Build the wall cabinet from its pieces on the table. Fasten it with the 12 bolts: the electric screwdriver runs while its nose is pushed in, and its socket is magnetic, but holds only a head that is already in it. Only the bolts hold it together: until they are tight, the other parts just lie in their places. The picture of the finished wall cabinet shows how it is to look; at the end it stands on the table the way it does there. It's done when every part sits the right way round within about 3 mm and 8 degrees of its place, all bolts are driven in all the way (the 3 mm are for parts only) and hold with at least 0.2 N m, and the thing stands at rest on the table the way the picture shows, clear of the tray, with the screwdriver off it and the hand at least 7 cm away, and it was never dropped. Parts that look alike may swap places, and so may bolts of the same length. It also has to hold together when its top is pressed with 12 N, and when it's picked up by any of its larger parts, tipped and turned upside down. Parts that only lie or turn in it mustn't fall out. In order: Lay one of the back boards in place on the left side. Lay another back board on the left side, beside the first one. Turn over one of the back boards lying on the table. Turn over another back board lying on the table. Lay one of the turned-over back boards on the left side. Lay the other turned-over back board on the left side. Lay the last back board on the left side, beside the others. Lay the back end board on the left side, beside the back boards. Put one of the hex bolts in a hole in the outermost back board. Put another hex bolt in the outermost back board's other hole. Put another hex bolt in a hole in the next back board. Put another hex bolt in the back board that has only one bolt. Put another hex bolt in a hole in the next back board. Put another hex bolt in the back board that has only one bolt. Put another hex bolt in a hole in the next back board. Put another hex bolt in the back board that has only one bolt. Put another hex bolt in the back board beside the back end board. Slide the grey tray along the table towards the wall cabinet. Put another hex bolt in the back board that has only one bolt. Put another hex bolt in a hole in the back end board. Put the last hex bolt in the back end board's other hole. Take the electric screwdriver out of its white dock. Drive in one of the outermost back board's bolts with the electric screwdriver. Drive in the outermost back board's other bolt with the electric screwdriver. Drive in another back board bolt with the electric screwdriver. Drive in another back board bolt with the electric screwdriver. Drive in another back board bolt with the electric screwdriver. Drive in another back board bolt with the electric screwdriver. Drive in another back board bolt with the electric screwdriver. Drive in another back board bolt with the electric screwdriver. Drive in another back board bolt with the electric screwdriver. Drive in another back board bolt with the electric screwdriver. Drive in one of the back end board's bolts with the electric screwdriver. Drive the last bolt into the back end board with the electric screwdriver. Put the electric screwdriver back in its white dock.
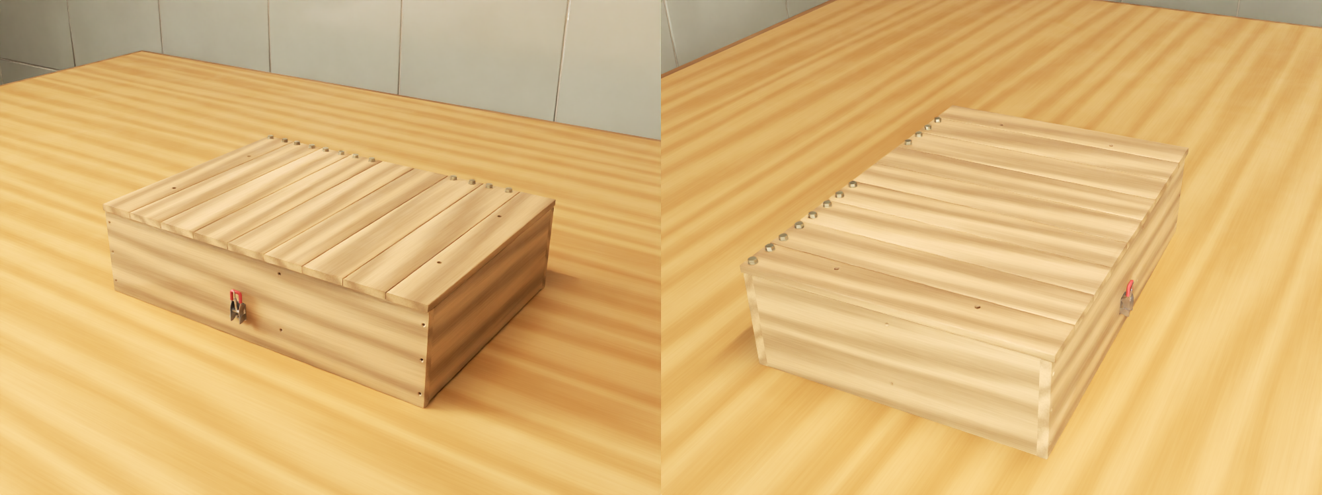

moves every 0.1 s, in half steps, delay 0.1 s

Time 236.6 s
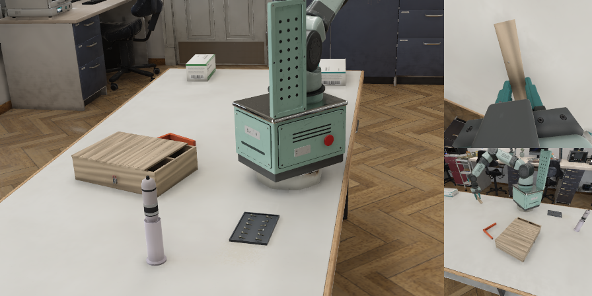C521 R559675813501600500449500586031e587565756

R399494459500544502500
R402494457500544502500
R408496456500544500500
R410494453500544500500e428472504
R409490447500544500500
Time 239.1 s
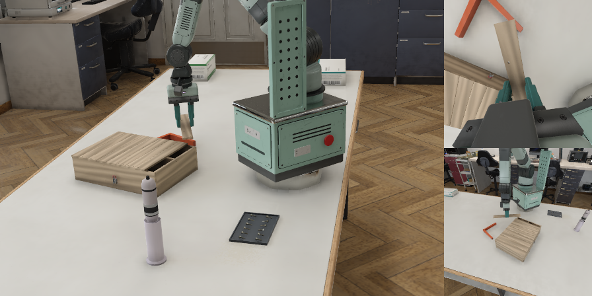C521 R462661718500600500600500508031e494527712

R476492397500544500500
R479492395500544500500
R483492396500544500500
R488496403500540500500
R493506422498534500500
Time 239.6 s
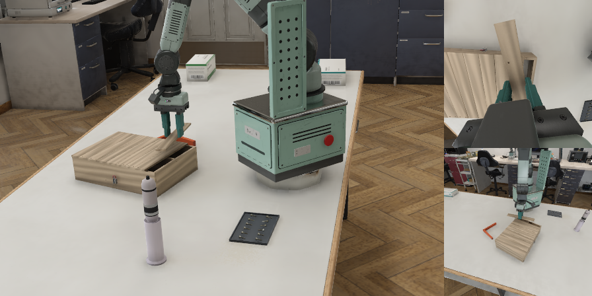C521 R456659693500600500596500471031e488525689

R495520444498524500500
R497528467500514500500
R501532484500506500500
R503528494
R502518498
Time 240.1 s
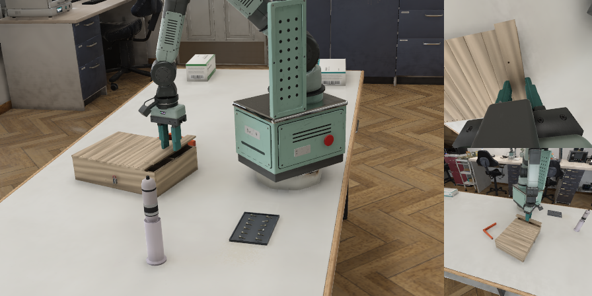C521 R454664677501600500586499449031e483529678

R500508498
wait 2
R500500500
hold
R500500500500502500500
hold
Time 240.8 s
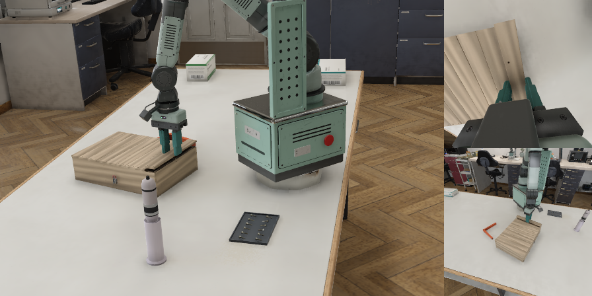C521 R454666677501600500586499449031e481531678

hold
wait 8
R500502500
R500504500502500502500
R498506498
R498506498
